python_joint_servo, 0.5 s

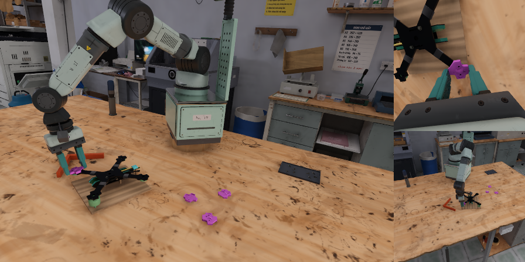R joints -44 64 -25 85 -138 -49 -118, 448 242 819, -17 6 -98, 89 44 -13, 40. Camera 286 953 1220, -29 -88 -37, -96 29 7
arm.servo_j([-0.767, 1.117, -0.439, 1.486, -2.404, -0.861, -2.056])
arm.gripper.move(0.040)

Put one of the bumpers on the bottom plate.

arm.servo_j([-0.879, 1.082, -0.480, 1.614, -2.390, -0.645, -2.027])
arm.gripper.move(0.030)
